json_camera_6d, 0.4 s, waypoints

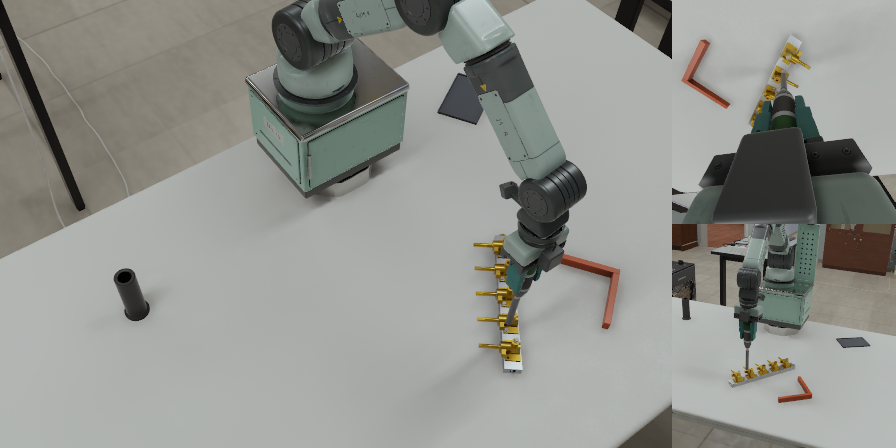R 313 89 1299, 0 61 79, -82 45 -35, 32. Camera 1276, 0 -61 -79
{"arm": {"position": [0.313, 0.089, 1.299], "rotation": [0.572, 0.647, -0.505, -0.820, 0.453, -0.349], "gripper": 0.032}}

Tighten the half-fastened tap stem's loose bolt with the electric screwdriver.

{"arm": {"position": [0.328, 0.062, 1.294], "rotation": [0.572, 0.648, -0.503, -0.820, 0.453, -0.348], "gripper": 0.022}}
